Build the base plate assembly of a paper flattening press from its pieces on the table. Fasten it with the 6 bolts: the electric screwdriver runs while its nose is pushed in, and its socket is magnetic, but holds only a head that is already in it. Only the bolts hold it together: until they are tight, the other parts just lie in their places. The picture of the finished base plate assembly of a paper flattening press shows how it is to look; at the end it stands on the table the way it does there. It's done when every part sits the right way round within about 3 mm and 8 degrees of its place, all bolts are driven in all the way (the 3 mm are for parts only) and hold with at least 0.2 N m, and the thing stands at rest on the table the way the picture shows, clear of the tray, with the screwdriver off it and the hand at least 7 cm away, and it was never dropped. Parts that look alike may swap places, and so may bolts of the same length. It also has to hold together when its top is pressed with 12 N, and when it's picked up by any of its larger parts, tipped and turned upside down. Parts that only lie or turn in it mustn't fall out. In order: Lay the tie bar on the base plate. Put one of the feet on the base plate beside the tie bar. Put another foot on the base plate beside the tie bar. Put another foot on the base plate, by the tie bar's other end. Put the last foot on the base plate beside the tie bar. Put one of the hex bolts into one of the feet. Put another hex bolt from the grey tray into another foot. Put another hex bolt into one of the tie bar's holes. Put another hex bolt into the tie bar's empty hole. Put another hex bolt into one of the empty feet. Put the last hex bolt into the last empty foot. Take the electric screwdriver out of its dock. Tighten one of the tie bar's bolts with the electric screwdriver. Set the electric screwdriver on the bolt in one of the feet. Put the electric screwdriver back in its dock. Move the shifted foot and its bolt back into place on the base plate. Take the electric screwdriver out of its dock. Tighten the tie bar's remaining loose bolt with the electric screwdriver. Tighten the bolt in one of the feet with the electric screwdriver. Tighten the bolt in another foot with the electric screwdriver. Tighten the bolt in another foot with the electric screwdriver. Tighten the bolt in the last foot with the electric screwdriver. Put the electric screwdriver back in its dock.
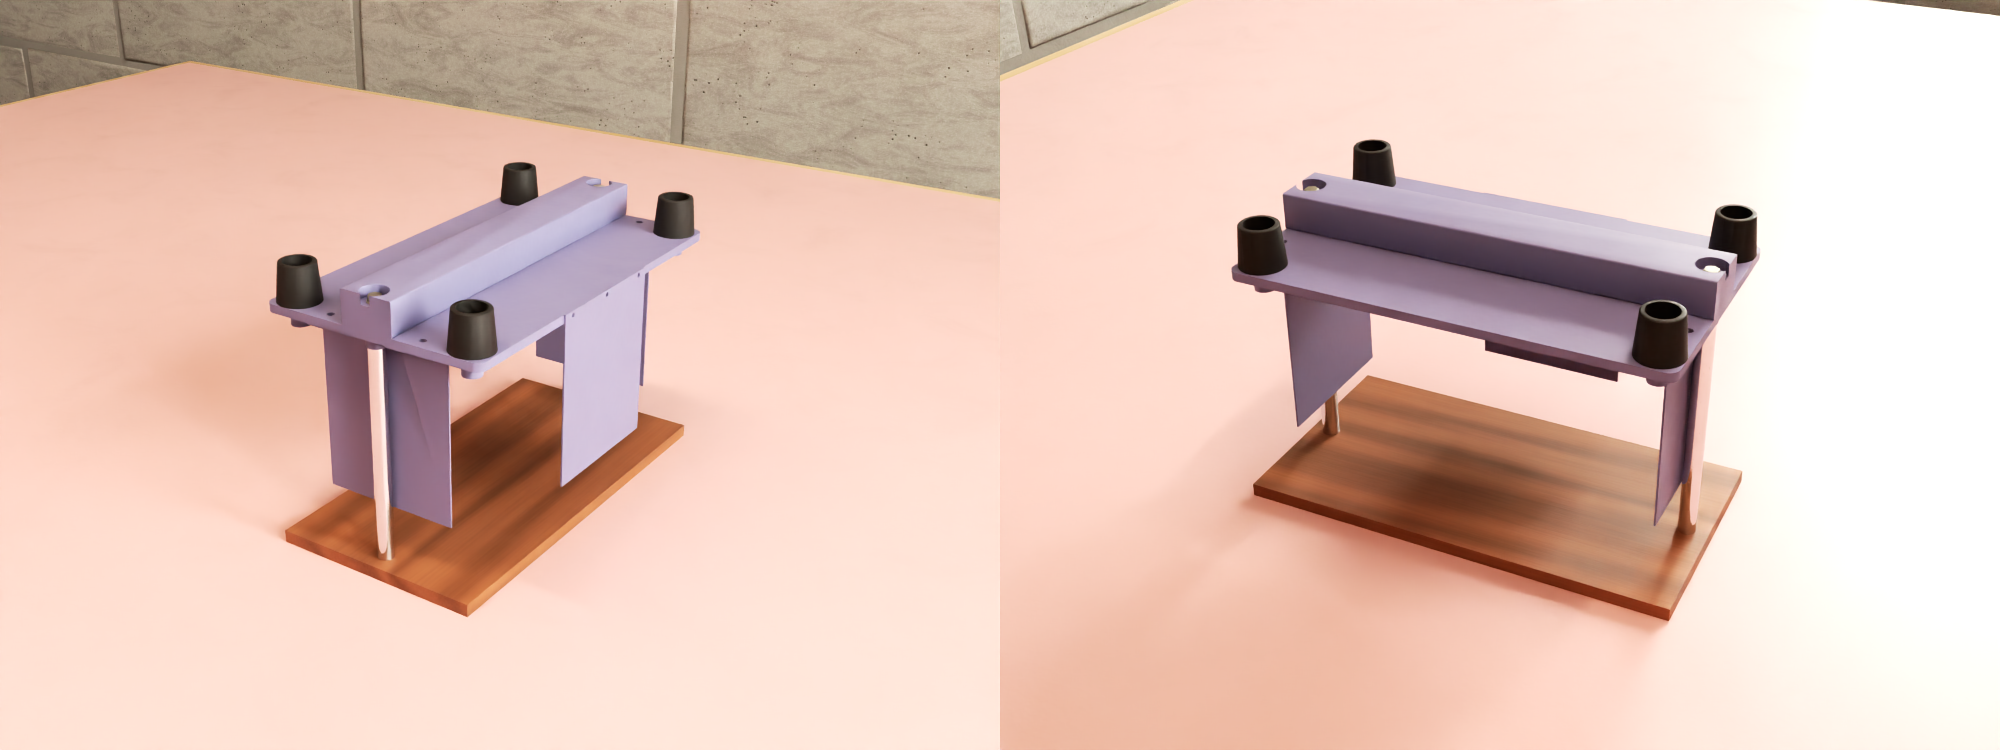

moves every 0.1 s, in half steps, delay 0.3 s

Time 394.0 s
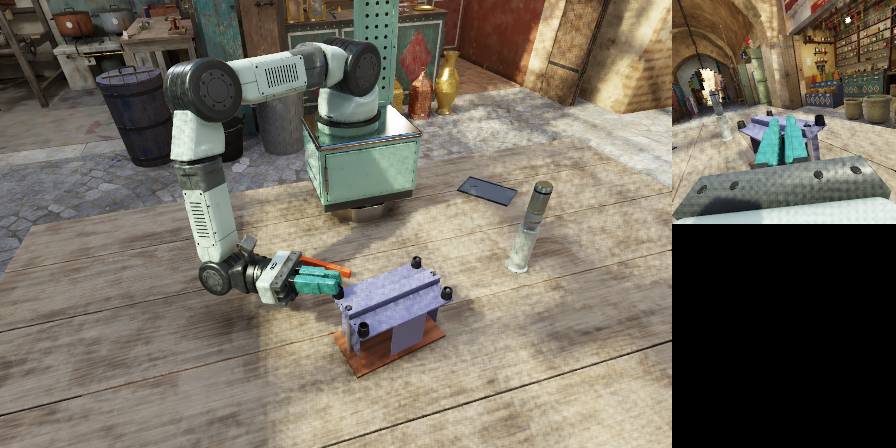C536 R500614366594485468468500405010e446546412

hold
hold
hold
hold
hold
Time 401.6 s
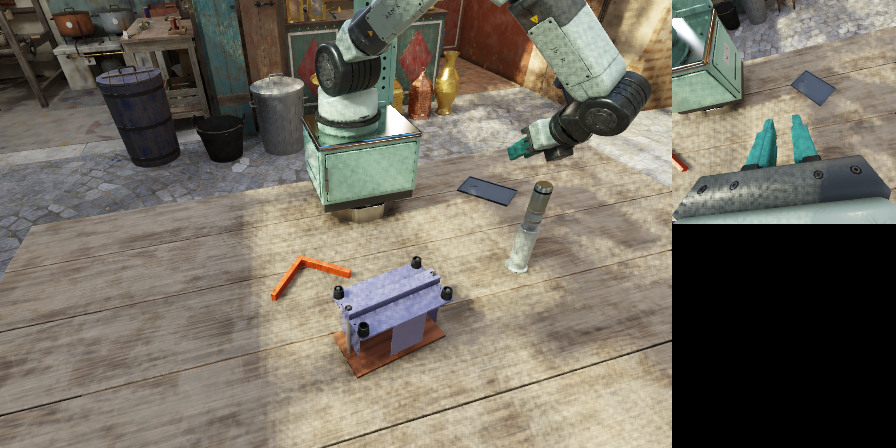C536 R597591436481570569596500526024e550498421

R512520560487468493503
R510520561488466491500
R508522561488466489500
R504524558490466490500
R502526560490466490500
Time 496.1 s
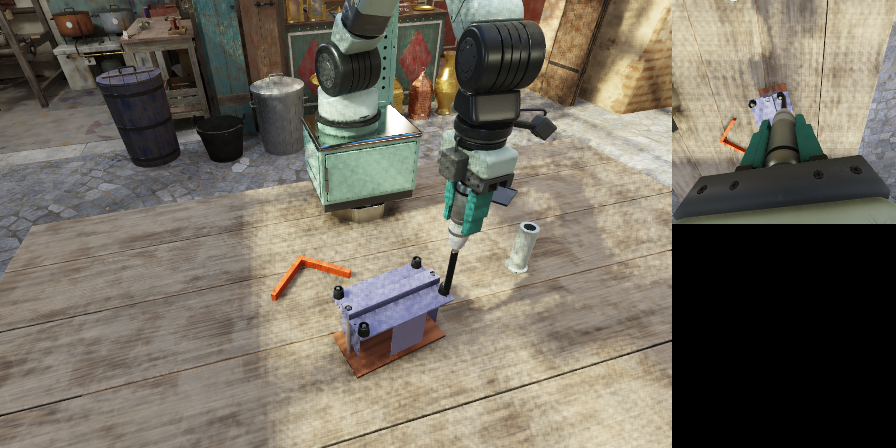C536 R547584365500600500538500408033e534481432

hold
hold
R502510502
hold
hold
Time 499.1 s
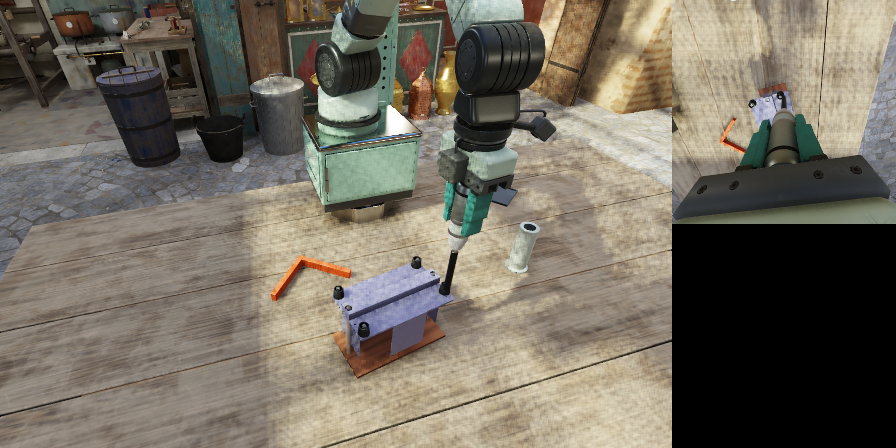C536 R547584365499600500538500408033e534481432

R500494500
hold
R500494500
hold
hold
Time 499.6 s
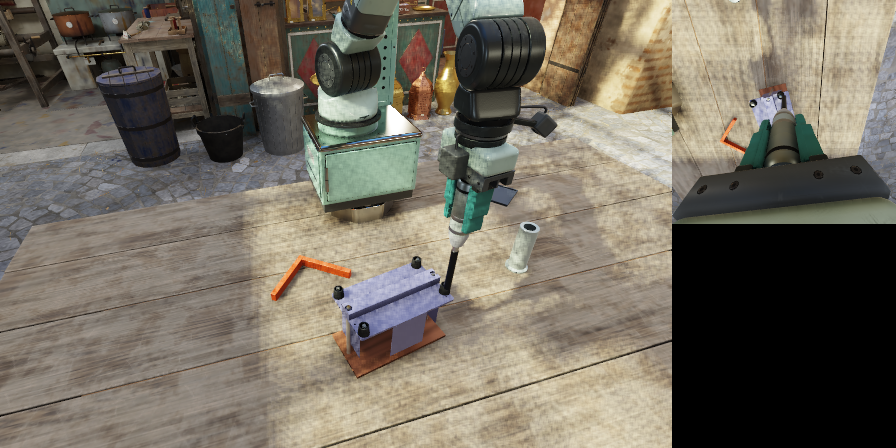C536 R547582365500600500538500408033e534481433

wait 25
R500502498
R501508496
R500510498
R500510500
R500510500
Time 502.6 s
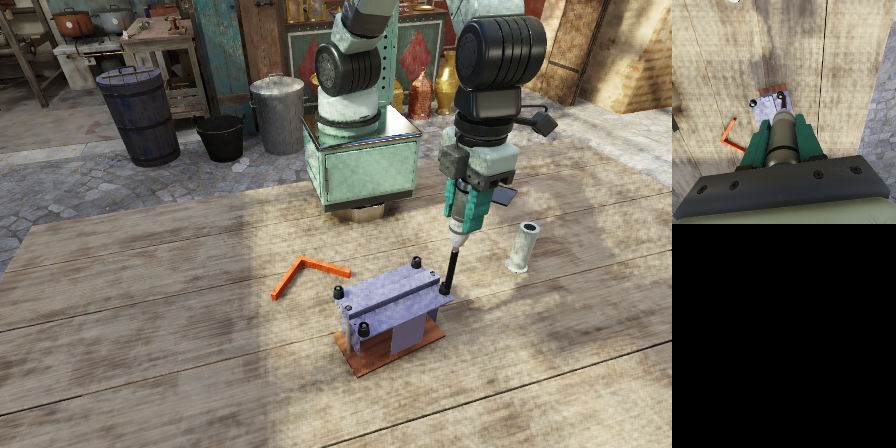C536 R547583364500600500538500408033e534480433

hold
hold
R502508502
hold
R502508500
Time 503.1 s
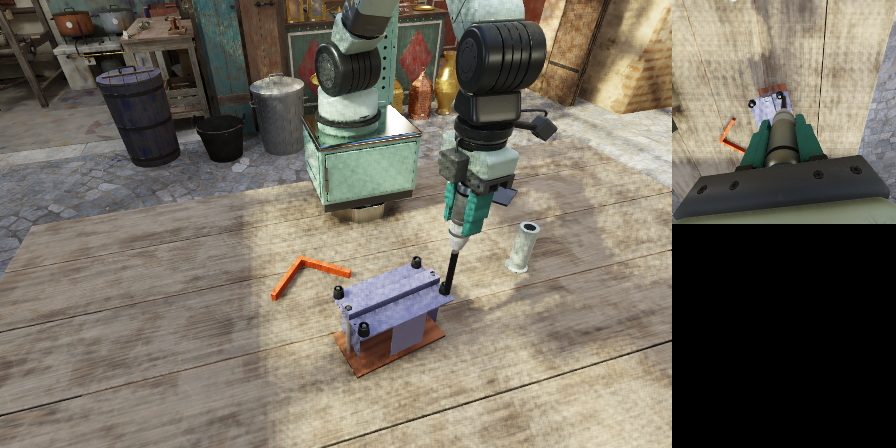C536 R547583364499600500538500408033e534481432

R500508500
hold
hold
R502510502
hold
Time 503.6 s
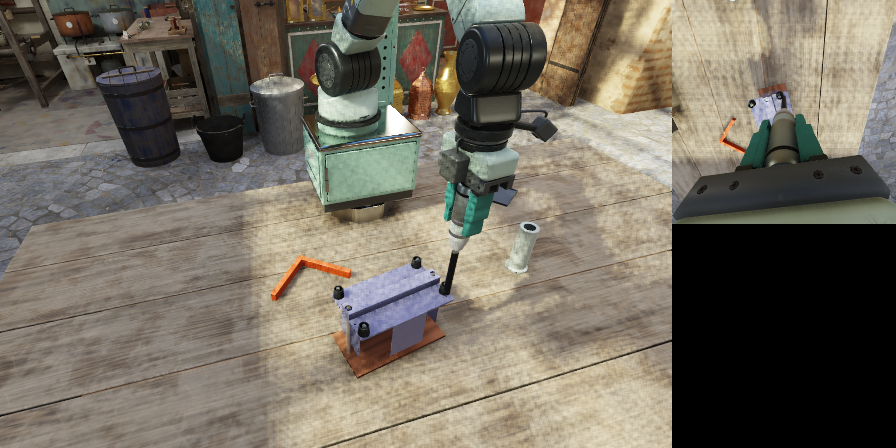C536 R547584364499600500538500408033e535481432

R502508500
hold
hold
hold
R502510502
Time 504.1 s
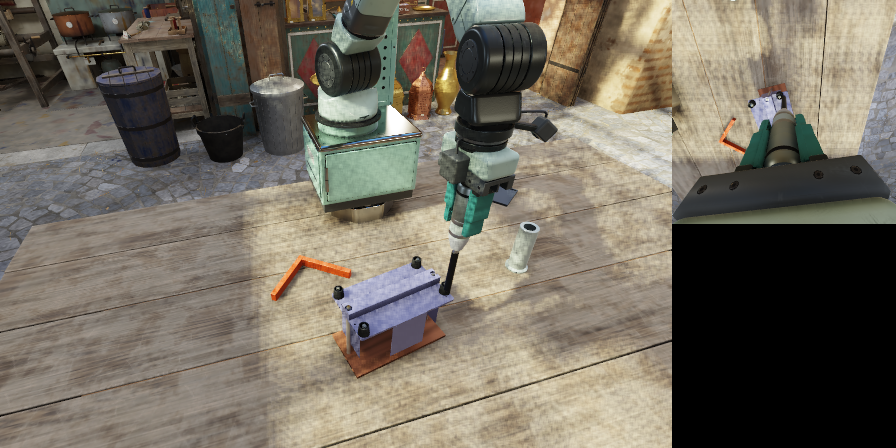C536 R547584364499600500538500408033e535481432

hold
R502508502
hold
hold
hold
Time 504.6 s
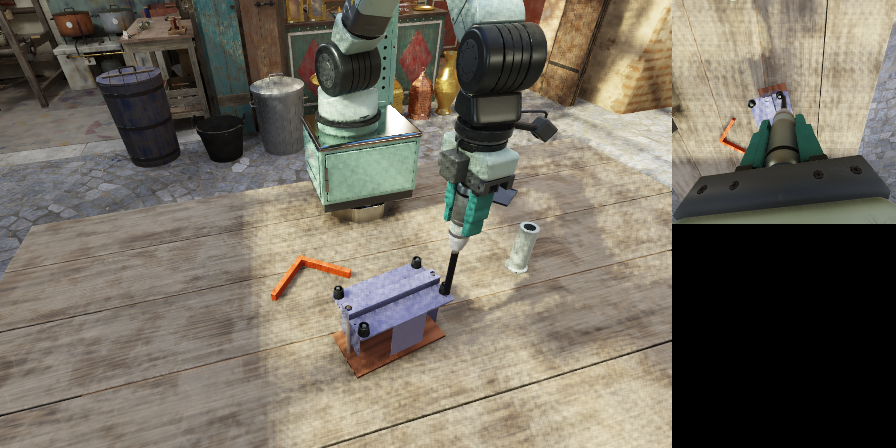C536 R547584364499600500538500408033e535481432

R502510500
hold
hold
hold
R500508502
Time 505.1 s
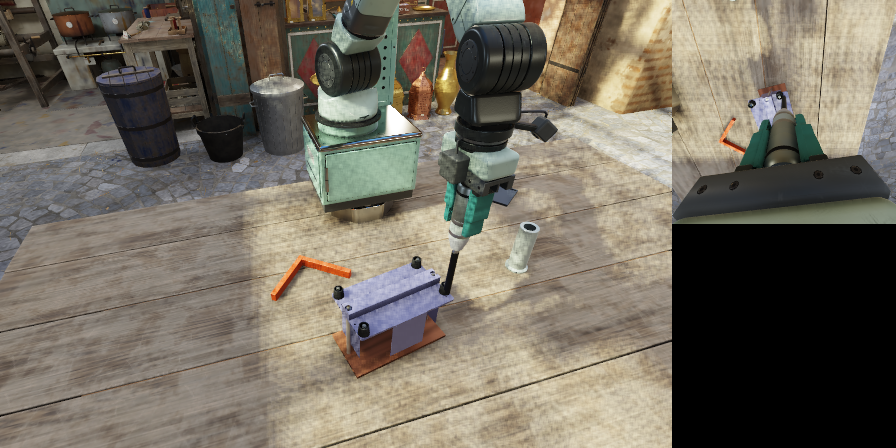C536 R547584364499600500538500408033e535481432

hold
hold
hold
hold
hold
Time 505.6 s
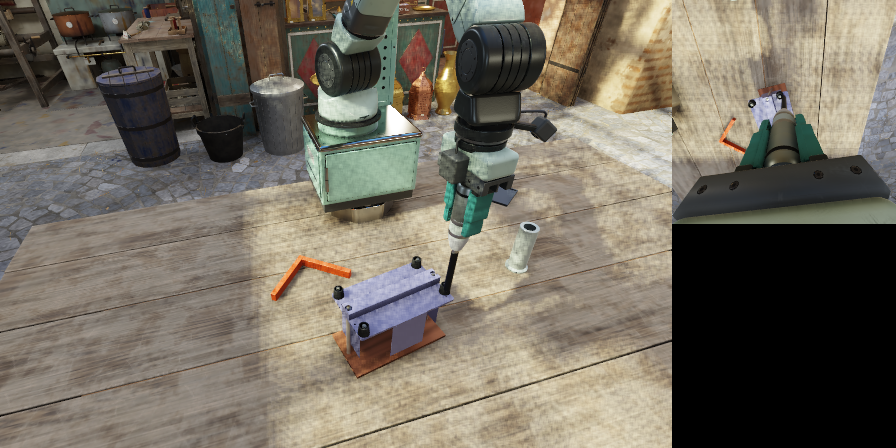C536 R547584364499600500538500408033e535481432

hold
hold
hold
R502506500
R502504500
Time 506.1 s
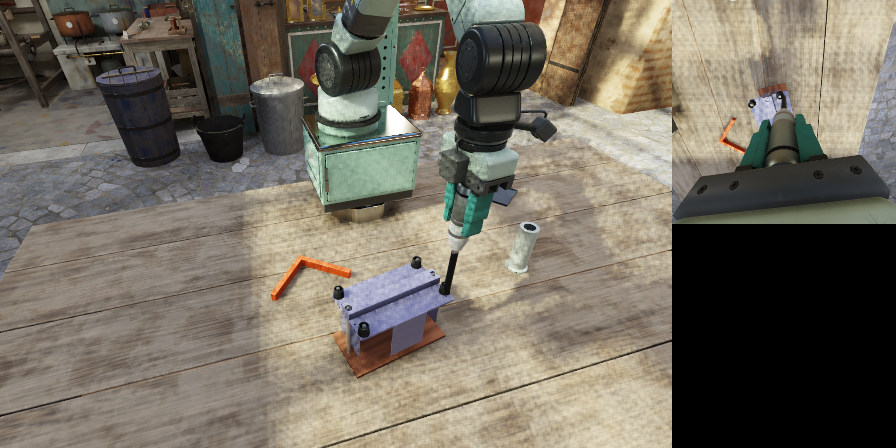C536 R547584364499600500538500408033e535481432

R502500500
R502498502
R500496502
R500496500
R500494500
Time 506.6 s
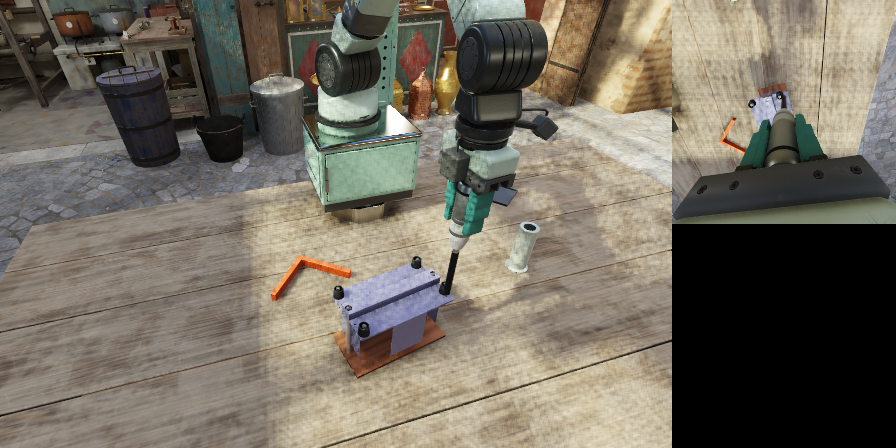C536 R547583364499600500538500408033e534481432

R500494500
hold
hold
hold
hold
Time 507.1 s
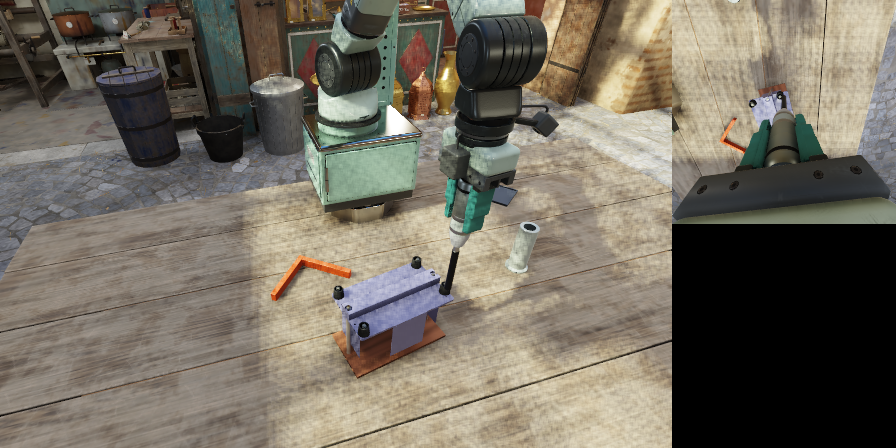C536 R547582364500600500538500408033e534481433

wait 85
R500494500
R500490500
R500482500500500498500
R502472500
R507462504500498500500
R516454510500494502500
R534454523500486500500
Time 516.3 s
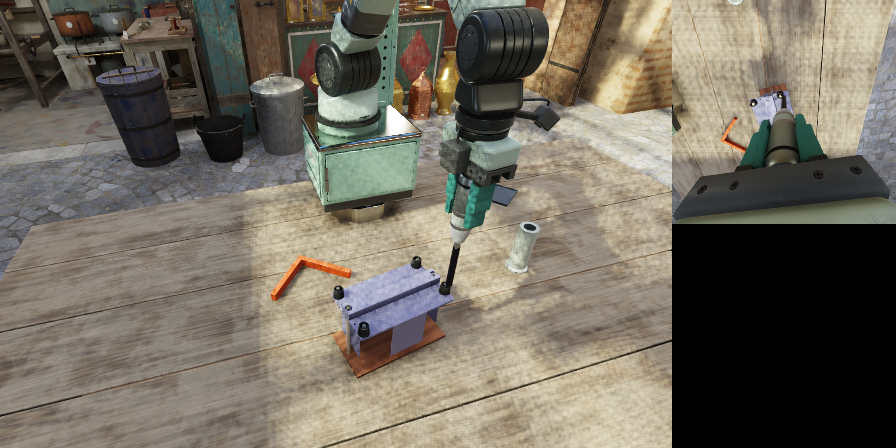C536 R547579364501600500538500408033e534480433

R553456538500478500500
R568470547502474500500
R579482551500470500500
R580494556500468500500
R580504558500466500500
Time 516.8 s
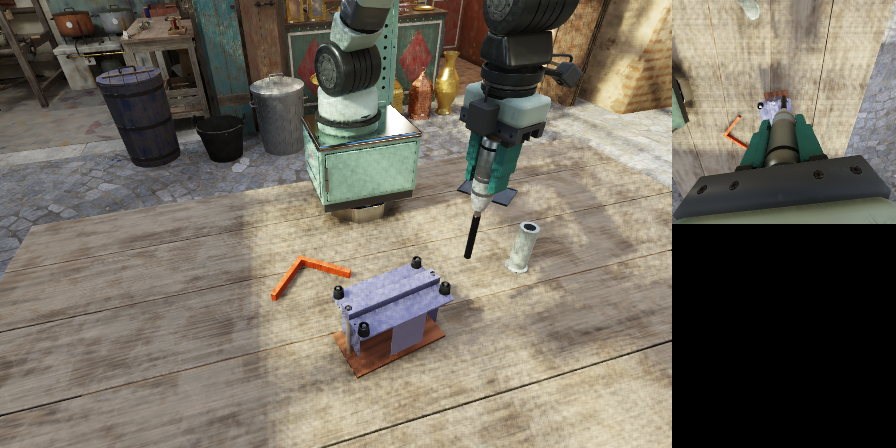C536 R559568372500600500552500414033e533475442

R577508561500466500500
R577508569500468498500
R579512574500468498500
R577522573502466500500
R570534568500468500500
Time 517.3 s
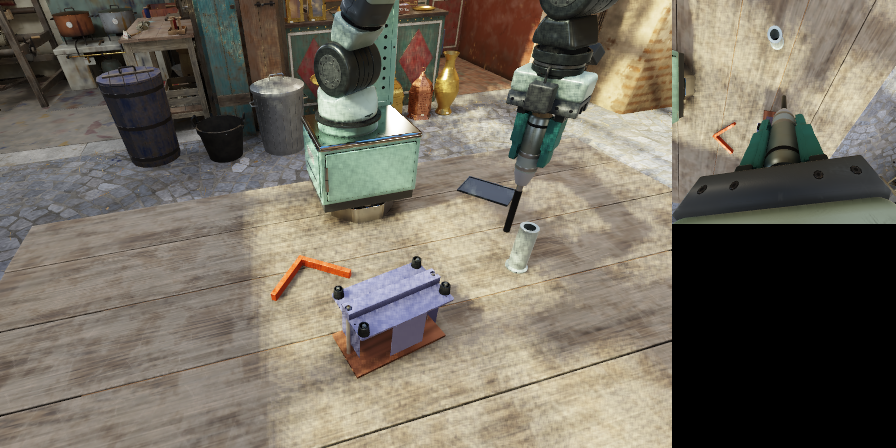C536 R578568387500600500574500433033e537474447

R566546565500472500500
R552554554500476500500
R540560543500482498500
R525564526500488498500
R514568513
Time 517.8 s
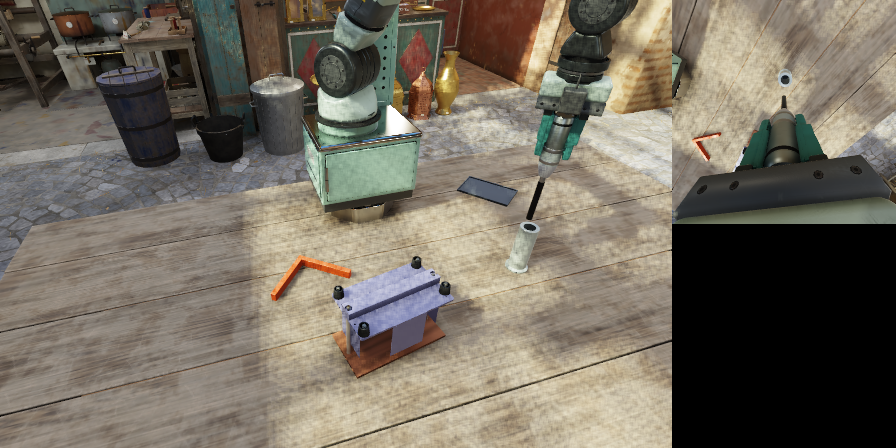C536 R598578406500600500590500457033e544476451

R505566505500498500500
R499564504
R500556502
R500552500
R498540500
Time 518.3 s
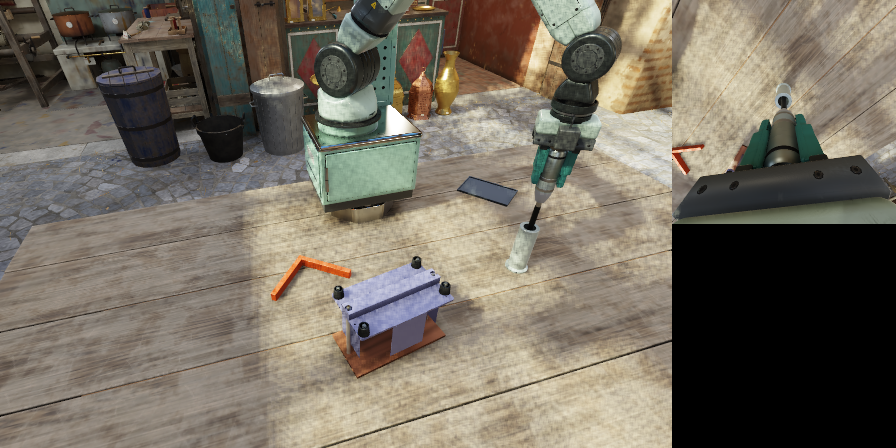C536 R603597411500600500593500464033e554482448

R498522500
R498510500
hold
hold
hold
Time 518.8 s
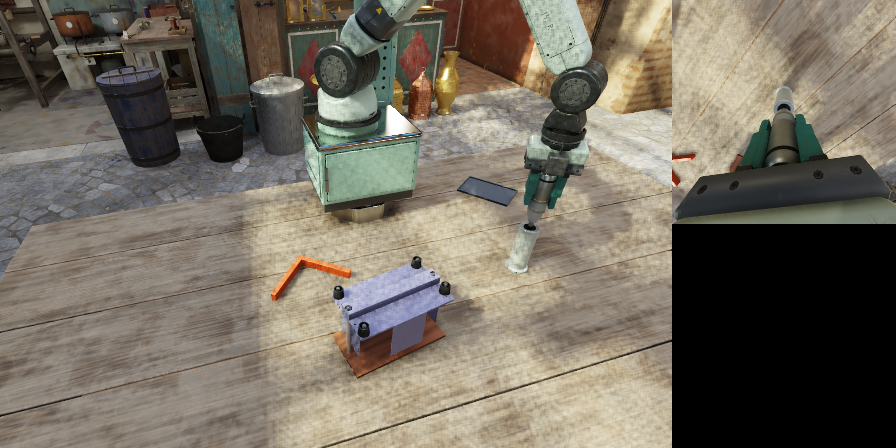C536 R602608411500600500593500464033e559488444

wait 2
R500500500
R500502500
R500506500
R500508500
R500508500
R500508500
R500508498
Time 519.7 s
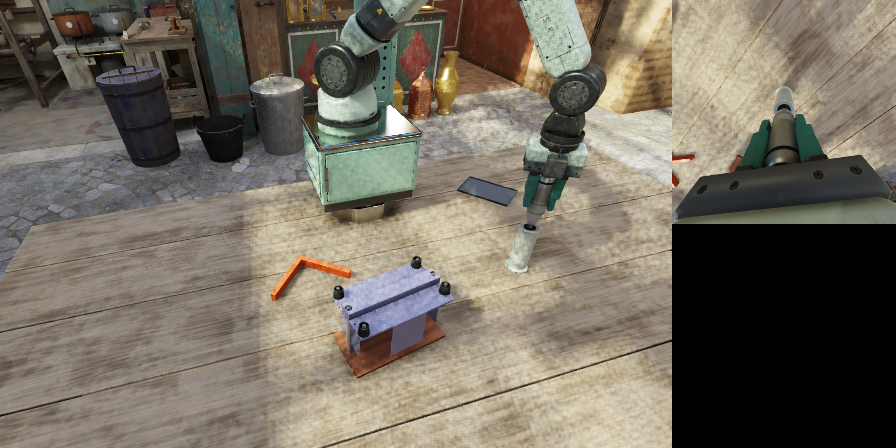C536 R602609411500600500593500464033e560488444

R500508498
R500508500
R500510500
R500508500
R500506500
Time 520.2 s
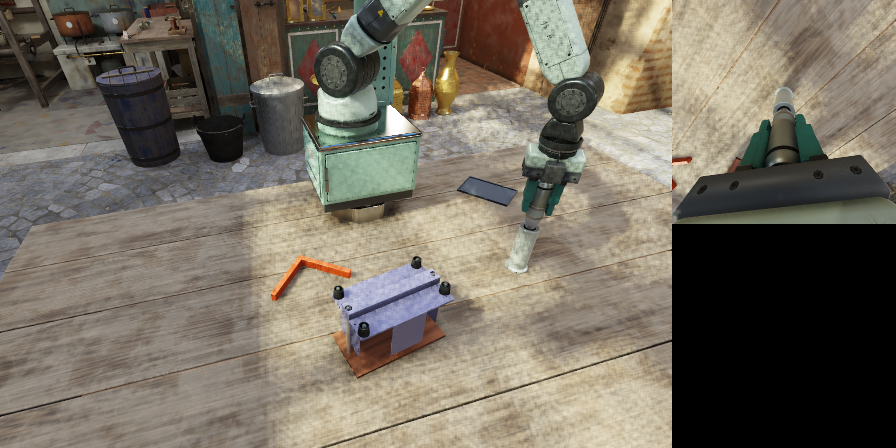C536 R602612411500600500593500464033e561490443

R500504500
R500504500
R500498500
hold
hold
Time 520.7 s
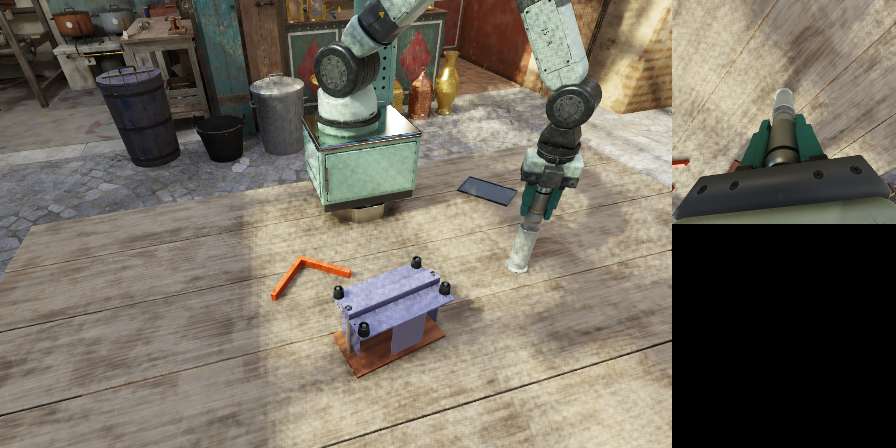C536 R602614411500600500593500464033e562491442

hold
hold
hold
R500498500500500500504
hold
R500500500500500500520
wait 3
R500500500500500500504
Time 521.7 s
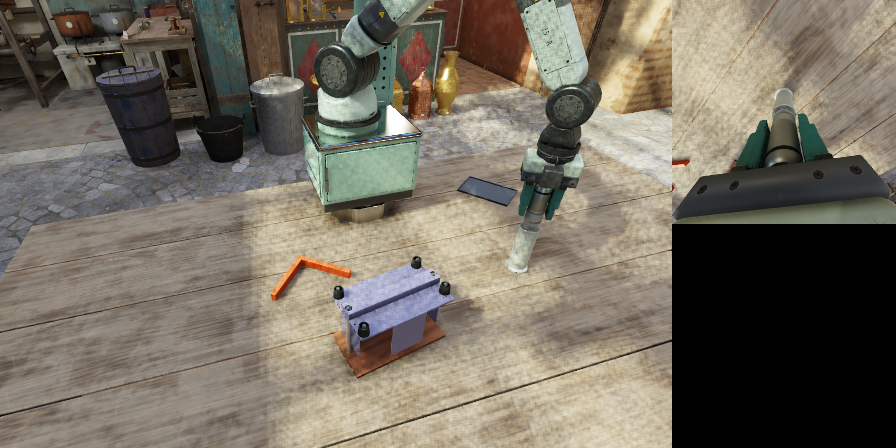C536 R602614411500600500593500464053e562491442

R500496500
R500492500
R500480500
R500464500500500500504
R500446498
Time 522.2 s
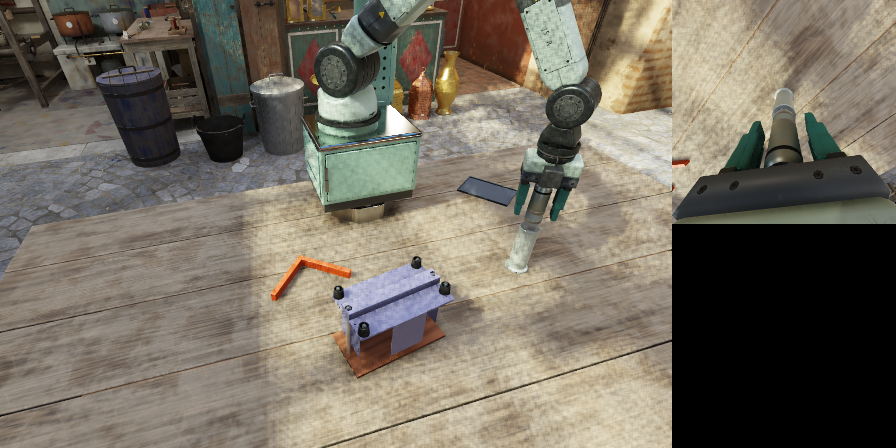C536 R602613411500600500593500464057e562491442

R500434498
R502426500
R502426502500500502504
R502430502
R502438500
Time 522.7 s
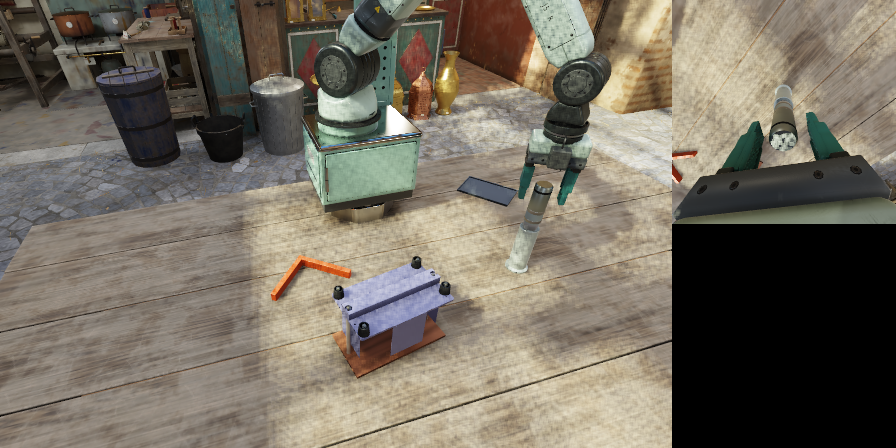C536 R602602411501600500593500464061e557485446

R500454500
R498472500
R498486500
R500496500500500500504
hold
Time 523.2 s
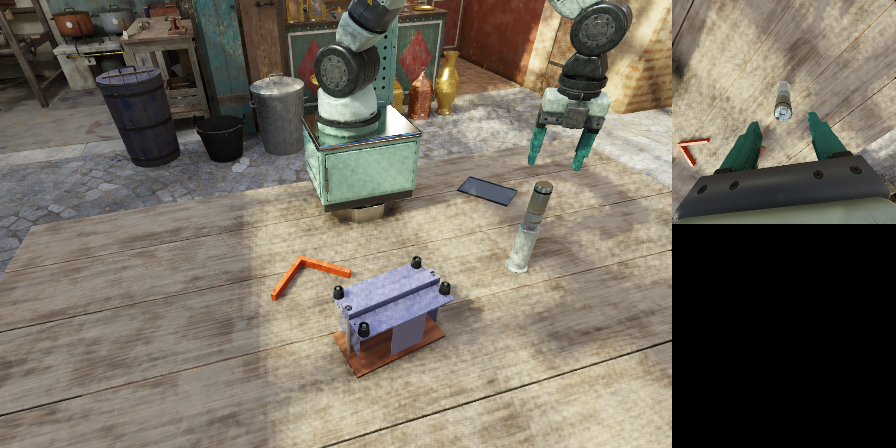C536 R603584411500600500593500464065e549478452

hold
R500500500500500500497
hold
hold
hold
hold
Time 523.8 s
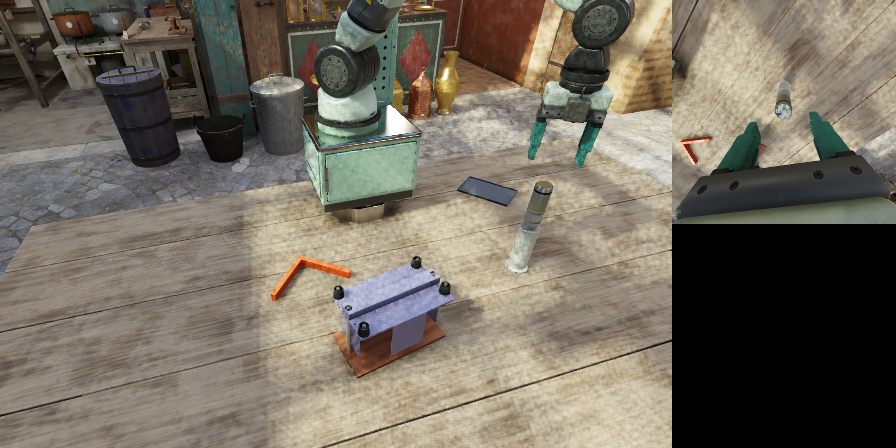C536 R603583411500600500593500464069e549478452

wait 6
R498498498502498500500
R493494492502496498500
R485488483504494499503
R476484470509486498500
R464486458511478496496
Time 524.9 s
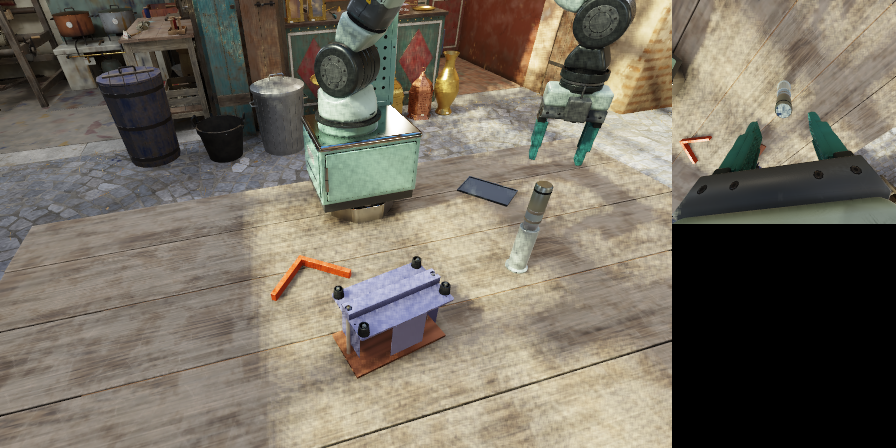C536 R602582411500600500594500465066e549478452

R452494447515474495500
R443504439519470498494
R436512435519468498504
R431520439519468498490
R426528442520468500500
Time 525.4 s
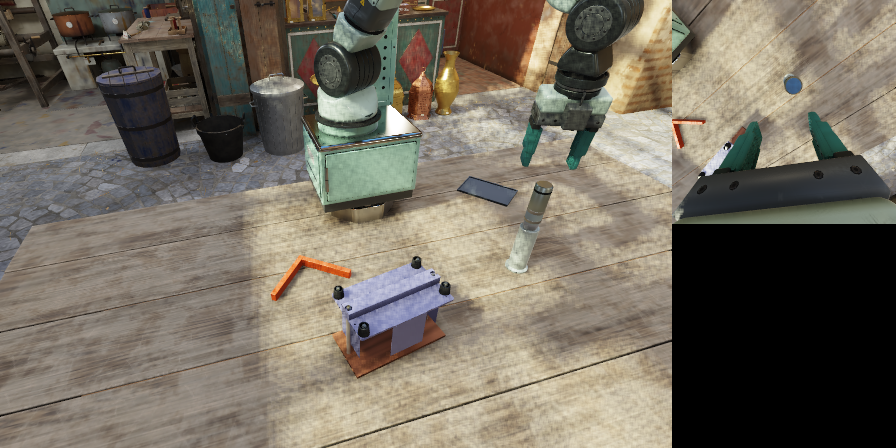C536 R593579400502599511599500483066e543478445

R428532446520468502495
R424538443518468502500
R422542443518468504500
R424548443519468506500
R427554448517470506496
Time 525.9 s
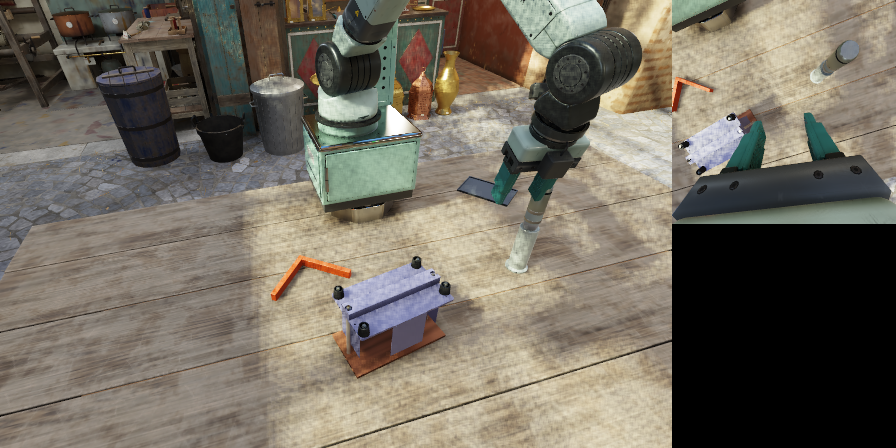C536 R571587382495595531599500517055e538489423

R432558455515472505500
R438560463513476507500
R452560474509482506500
R469552483505488503500
R483536492504492503500
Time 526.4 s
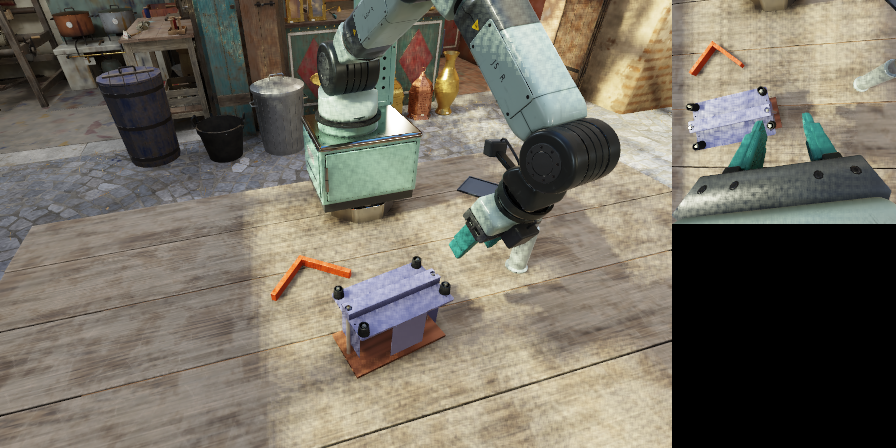C536 R552602368480588543590500543051e536507406

R495520497
R500508500
hold
hold
hold
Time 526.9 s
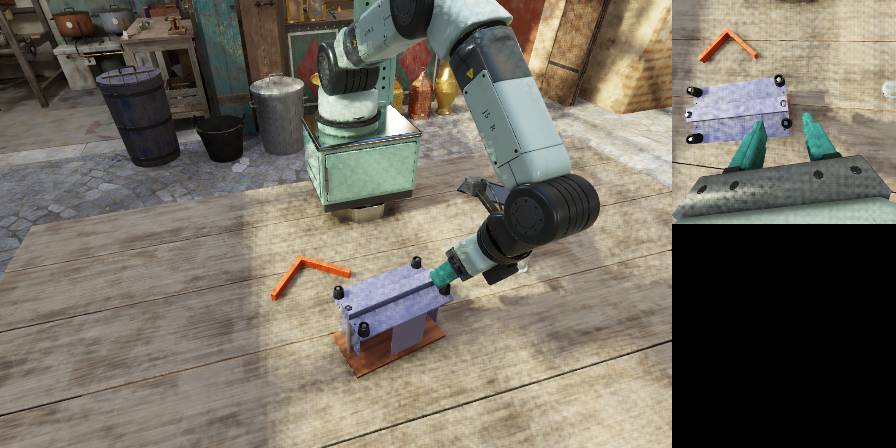C536 R547611366475586544587500549051e536514402

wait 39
R500500500500500500497
R500504500
R500510498
R502518498500500500497
R502526500
R500530500500500500497
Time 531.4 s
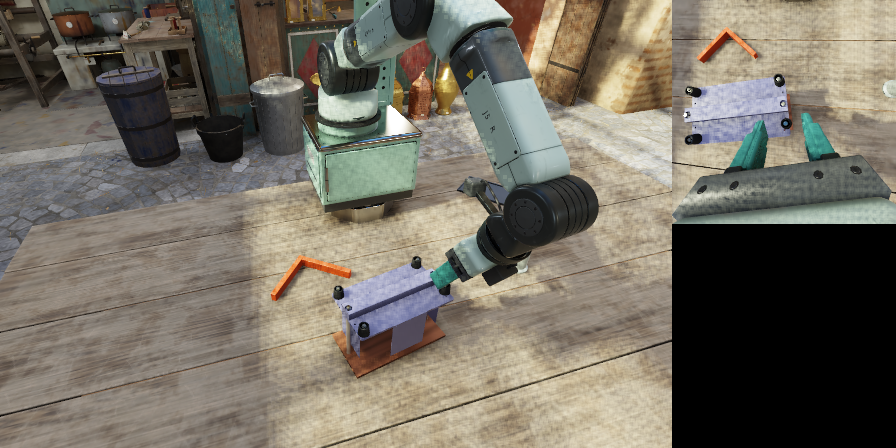C536 R547612366475586544587500549048e536514402

R500530500
R500524500500500500497
R500514500
R500508500498500500497
hold
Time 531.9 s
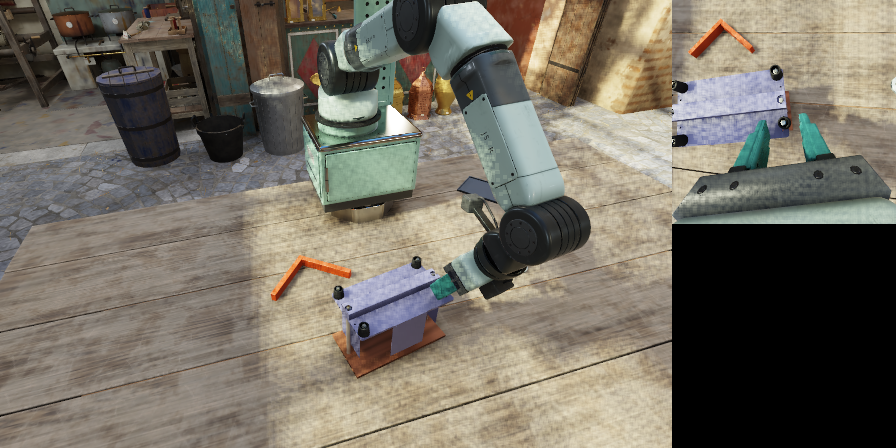C536 R547619366475586544587500549040e537518400

R500500500500500500497
hold
R500500500500500500497
hold
R500498500500500500497
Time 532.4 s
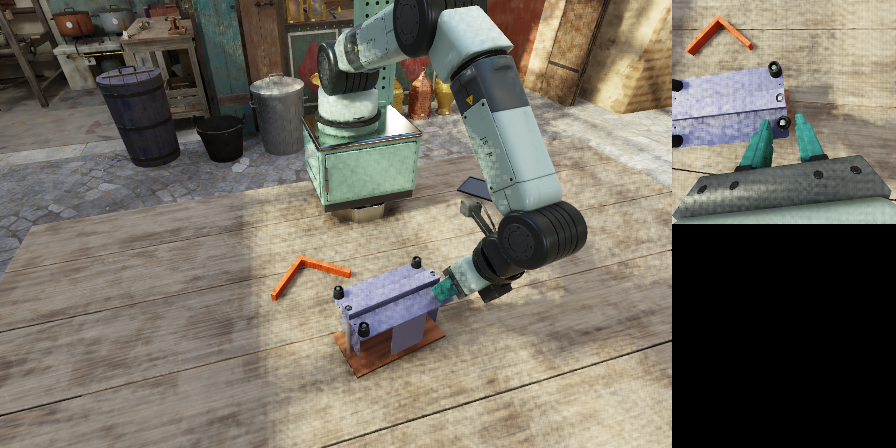C536 R547620366475586544587501549034e537519400

hold
R500500500500500500497
hold
R500500500500500500497
hold
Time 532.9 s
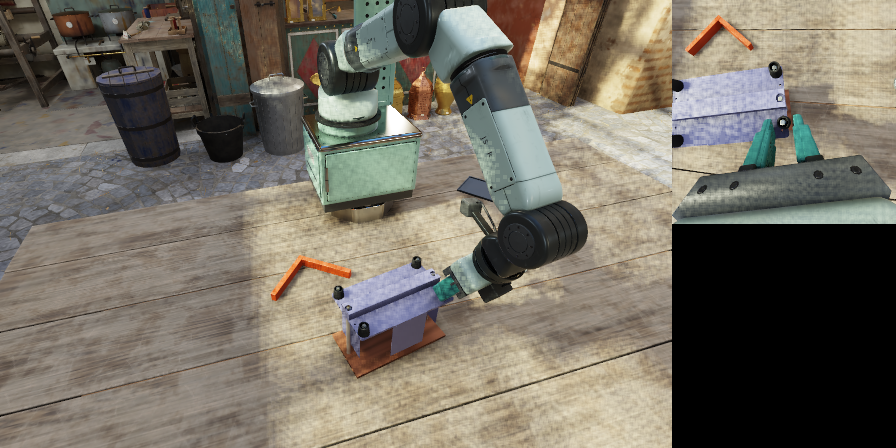C536 R547620366475586544587501549025e537519400

R500500500500500500497
hold
R500500500500500500497
hold
R500500500500500500497
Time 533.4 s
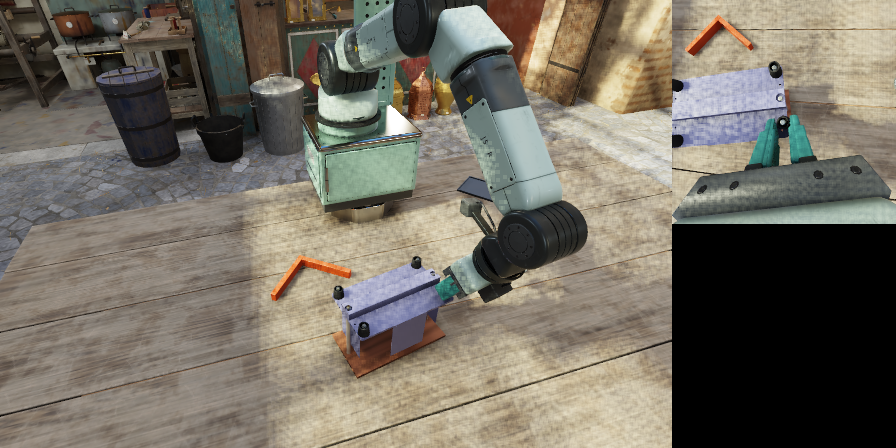C536 R547620366475587544587501549019e537519400

hold
hold
hold
hold
hold
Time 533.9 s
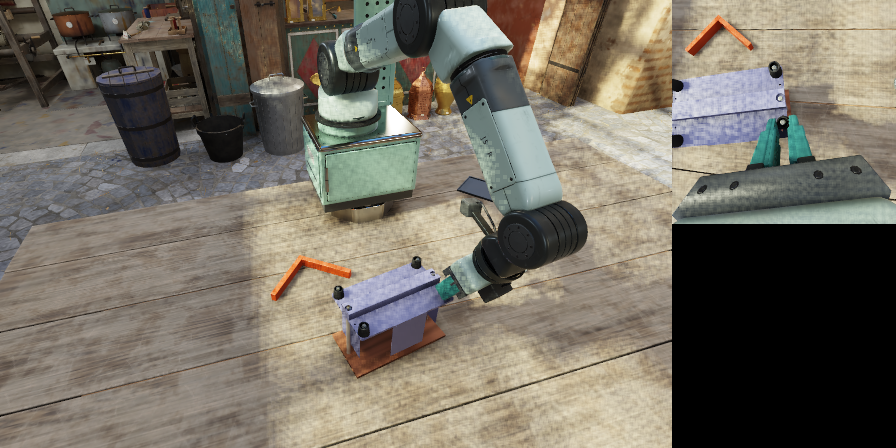C536 R547620366475586544587501549017e537519400

hold
hold
hold
hold
hold
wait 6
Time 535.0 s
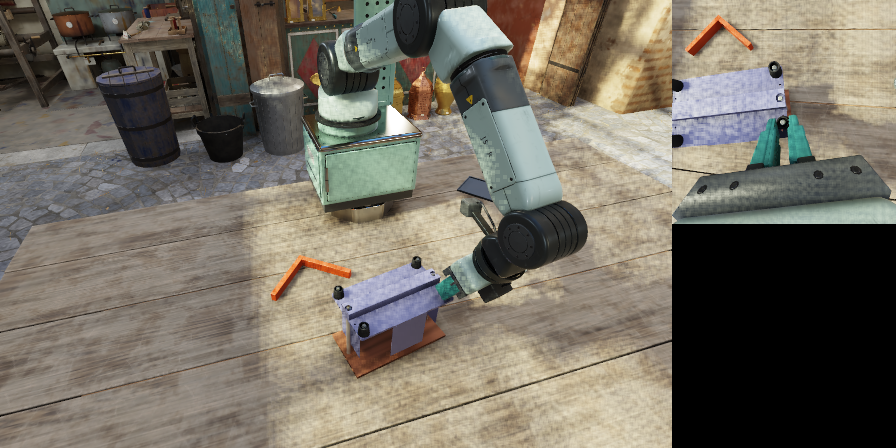C536 R547620366475587544587501549017e537519400

R500494500
R500484500500498498500
R501476496500494498500
R502474492500492500500
R502480488500492500500
R502490488500492500500
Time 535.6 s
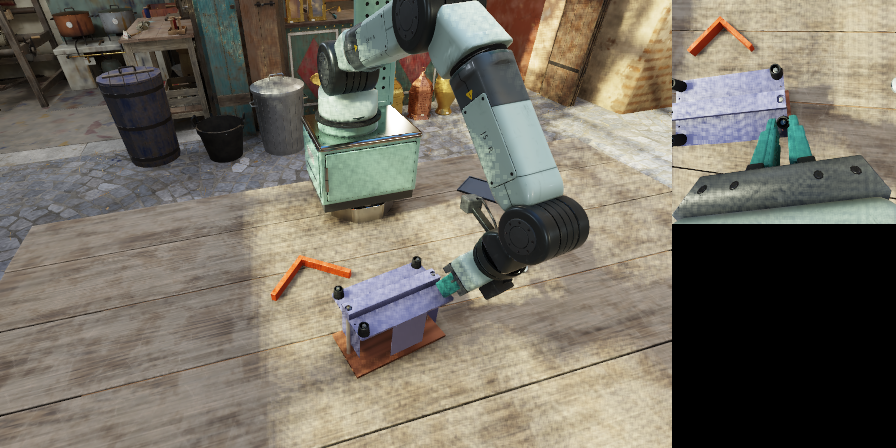C536 R547617366475587543586500550017e537517401

R502502492500494500500
R501506496
R500504498
hold
hold
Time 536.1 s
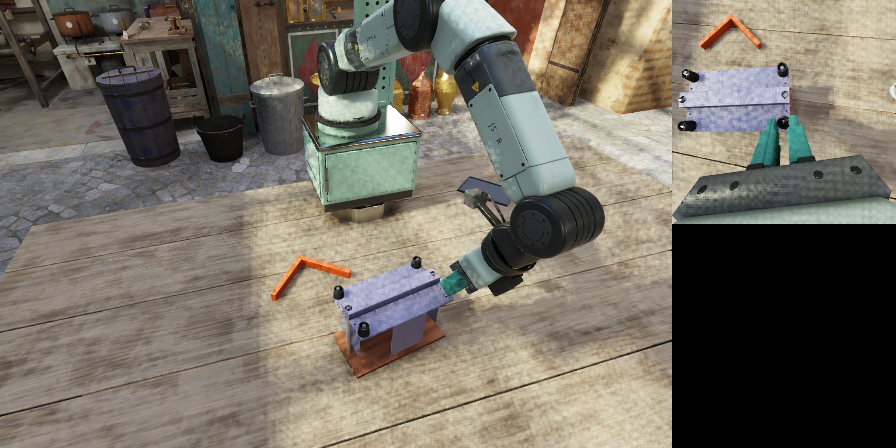C536 R548615363473587542583500555017e537517401

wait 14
R500504500
R500506500
R500508500
R498510500
R498510500
R498510500
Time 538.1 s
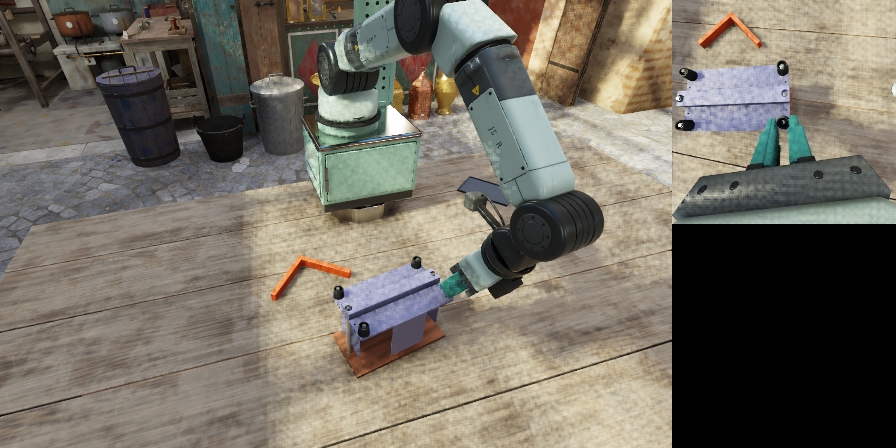C536 R548616363473587542583500555017e538518400

R500510500
R500510500
R500508500
R500506500
R500506500
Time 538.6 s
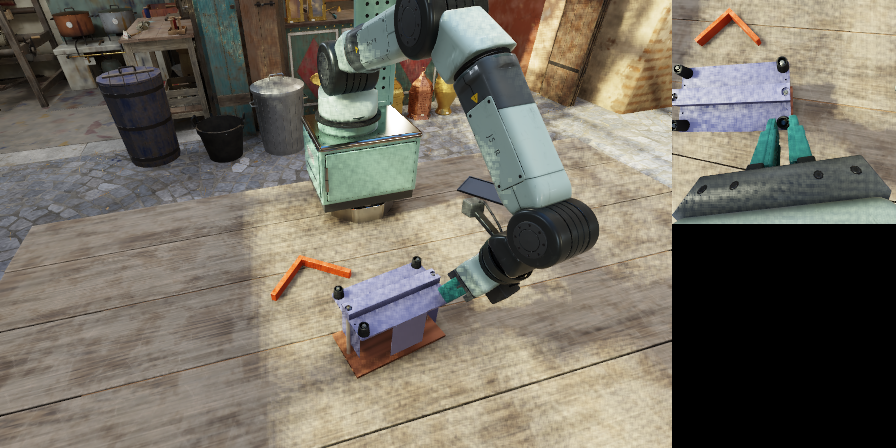C536 R547619363473587542583500555017e538520400

R500506500
R500500500
hold
hold
hold
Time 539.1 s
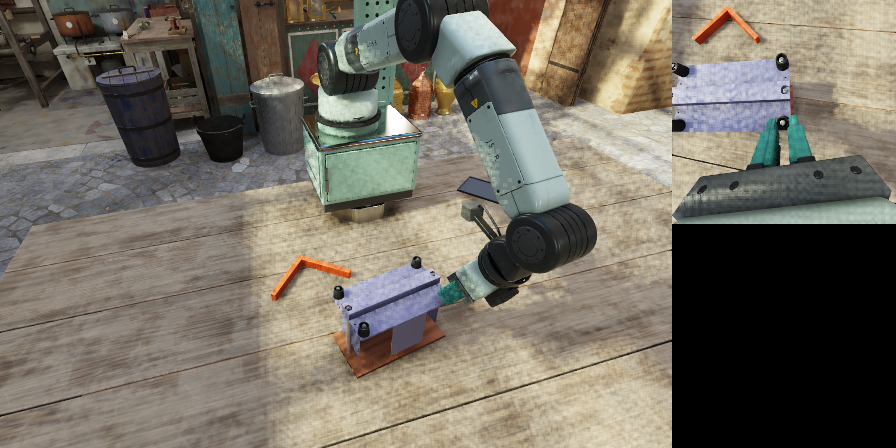C536 R547620363472587542583500555017e538521399

hold
hold
hold
hold
hold
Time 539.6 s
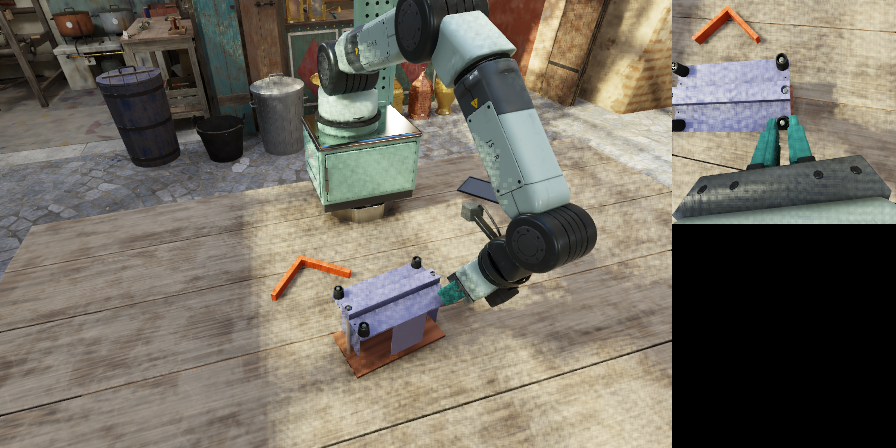C536 R547620363473587542583500555017e538521399

hold
hold
hold
hold
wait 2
R500500500500500500510
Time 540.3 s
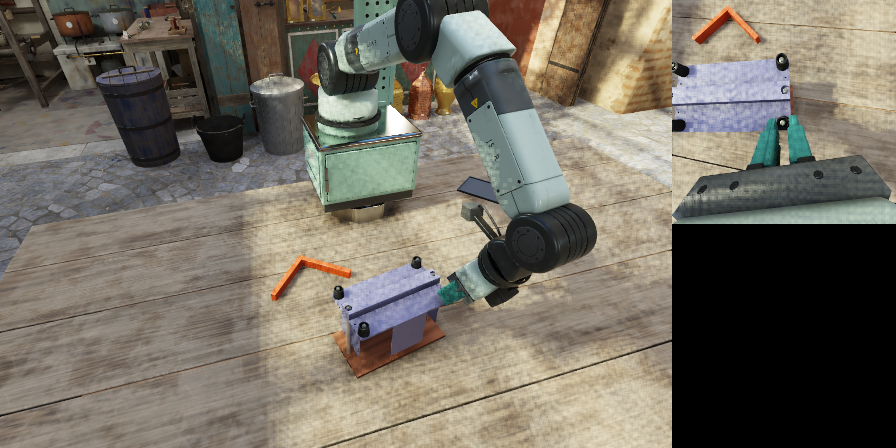C536 R547620363473587542583500555017e538521399

hold
hold
hold
hold
hold
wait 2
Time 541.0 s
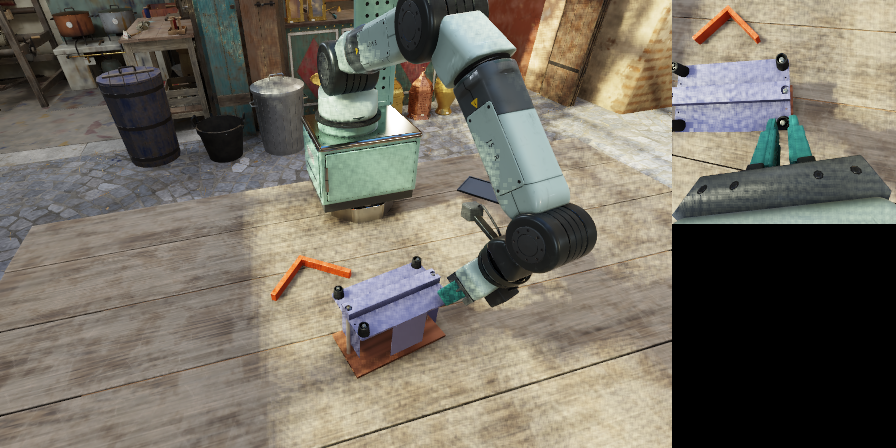C536 R547620363473587542583500555017e538521399

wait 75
R500494500
R500484500
R505468503498498500500
R515452507496496499504
R529440516495494497500
R545432530493494494509
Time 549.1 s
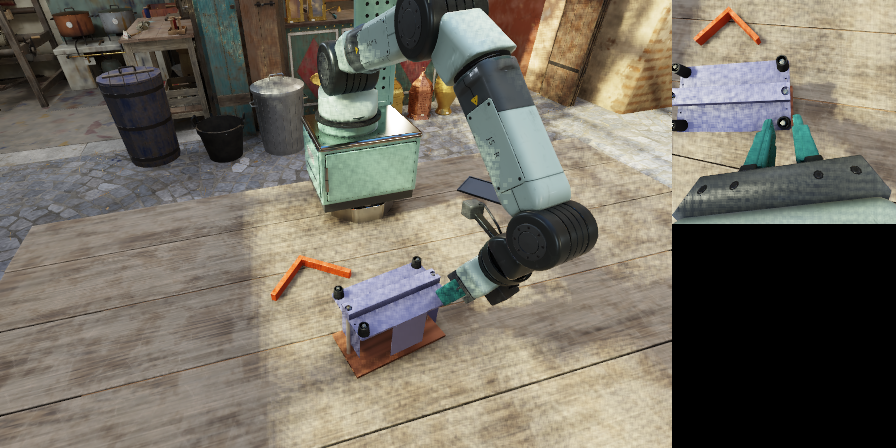C536 R548618363472587542583500555027e538518401

R557432541489492492500
R564440548488488491505
R571450554486488489500
R576458555486488487506
R578462559486486487500
